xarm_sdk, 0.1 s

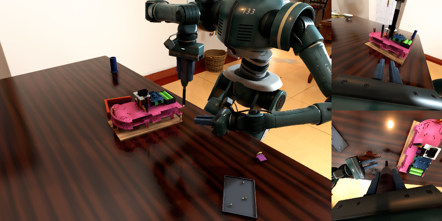R 442 63 265, 1 0 -100, 34 -94 0, 31. L 420 124 103, 34 -90 -27, -94 -35 -3, 15. Base. Camera 1024 696 634, -53 -68 -51, -79 62 0
right.set_servo_cartesian([442.1, 63.0, 265.1, -179.9, -0.4, 20.1])
right.set_gripper_position(243)
left.set_servo_cartesian([420.2, 124.3, 102.5, -173.9, -74.2, -75.4])
left.set_gripper_position(113)
base.move(0.0, 0.0, 0.0)

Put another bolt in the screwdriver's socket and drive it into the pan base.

right.set_servo_cartesian([457.2, 20.5, 290.9, -179.9, -0.3, 20.1])
right.set_gripper_position(2)
left.set_servo_cartesian([400.6, 161.3, 99.6, -164.7, -60.0, -86.1])
left.set_gripper_position(386)
